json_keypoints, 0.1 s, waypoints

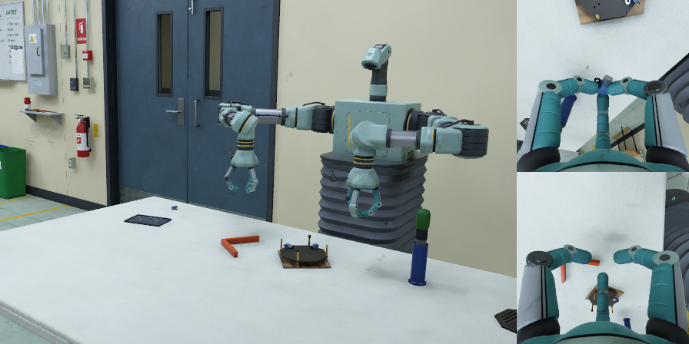R 436 -302 150, -1 0 -100, -65 76 1, 36, tips 0 -26 132, 22 12 133, -22 13 133. L 463 148 147, -1 0 -100, -47 -88 0, 10, tips 0 14 132, 14 -7 133, -7 -4 132. Base. Camera 1809 721 538, -80 -57 -18, -58 81 3
{"right": {"points": [436.8, -301.8, 269.9, 454.0, -322.8, 149.7, 418.2, -280.4, 150.0], "thumb": [0.0, -26.2, 132.3], "index": [22.0, 12.5, 132.8], "middle": [-22.3, 12.9, 132.8]}, "left": {"points": [464.0, 147.8, 267.3, 456.3, 134.7, 147.4, 470.3, 160.9, 147.3], "thumb": [0.0, 14.5, 132.1], "index": [14.4, -7.3, 132.7], "middle": [-6.9, -3.9, 131.6]}, "base": [0.0, 0.0, 0.000]}

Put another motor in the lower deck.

{"right": {"points": [436.5, -301.2, 270.3, 454.1, -322.3, 150.2, 418.1, -280.1, 150.3], "thumb": [0.0, -26.6, 132.3], "index": [22.1, 12.4, 132.0], "middle": [-22.5, 12.9, 132.8]}, "left": {"points": [533.5, 82.4, 223.3, 527.4, 73.8, 103.4, 539.3, 89.9, 103.3], "thumb": [0.0, 8.1, 127.7], "index": [1.4, 3.7, 120.7], "middle": [-3.7, -6.7, 131.4]}}
